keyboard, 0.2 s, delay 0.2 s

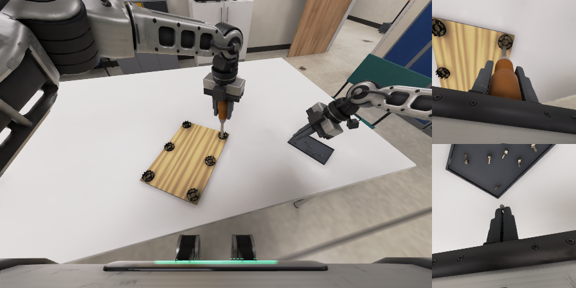R 307 407 354, -41 91 10, 7 13 -99, 2. L 23 324 386, 0 100 -1, 92 0 -40, 37. Base. Head 0 52. Camera 464, 0 79 62, 100 0 0

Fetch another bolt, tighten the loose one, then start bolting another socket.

R> a23 r8 s8 i8 q19 j3 x2 L> x10
